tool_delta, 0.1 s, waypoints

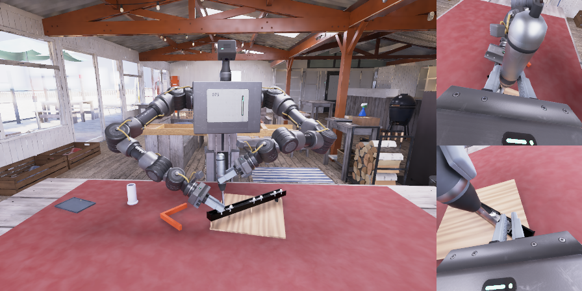R 9 453 839, 86 47 -21, -24 0 -97, 11. L 12 350 879, -85 52 -7, -2 10 99, 35. Base. Camera 527, 0 24 97, 100 0 0

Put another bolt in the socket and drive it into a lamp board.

R494500501500498500500 L498493497498503496465 B500500500
